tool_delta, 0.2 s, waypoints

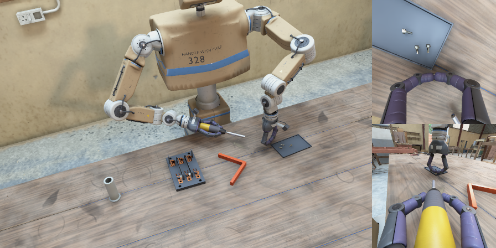R 39 965 1180, 94 25 -23, -23 -1 -97, 26, tips 0 -22 146, 0 21 146. L 259 1009 1114, 0 100 -1, -67 0 -74, 0, tips 0 8 129, 0 -7 129. Base. Camera 1025, -7 61 79, 99 12 0

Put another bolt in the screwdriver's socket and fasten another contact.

R500500500500500500485t500522491i500468484 L460513502501499459500t500498498i500504498
